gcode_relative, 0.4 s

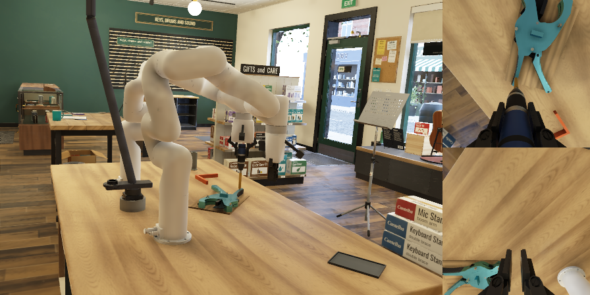R 431 -331 961, 1 0 -100, -70 -71 0, 14. L 498 45 966, -1 -2 -100, -87 50 0, 34. Camera -349 -1552 1293, 42 89 -17, 91 -41 6

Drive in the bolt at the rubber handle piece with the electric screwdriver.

T2 G91 G1 X0.4 Y0.3 Z-3.3 A0.0 B0.0 C0.0 S20.4
